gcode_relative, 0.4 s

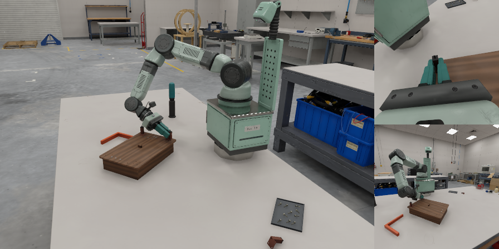R 306 -101 97, -57 65 -50, 75 66 1, 12. Camera 673 1123 659, -33 -87 -37, -94 35 1

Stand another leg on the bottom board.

G91 G1 X-0.1 Y0.0 Z-5.7 A0.0 B0.0 C0.0 S0.0
